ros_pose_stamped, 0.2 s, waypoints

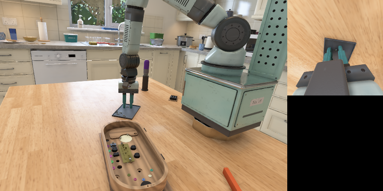R 266 -317 16, 0 0 -100, -92 39 0, 23. Camera 606 414 370, -47 -81 -35, -87 48 7
pose: {position: {x: 0.2662, y: -0.3169, z: 0.0159}, orientation: {x: 0.554, y: -0.832, z: 0.001, w: 0.001}}
gripper: {position: 0.0228}

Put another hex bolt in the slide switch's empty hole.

pose: {position: {x: 0.2651, y: -0.3173, z: 0.0262}, orientation: {x: 0.552, y: -0.834, z: -0.001, w: -0.001}}
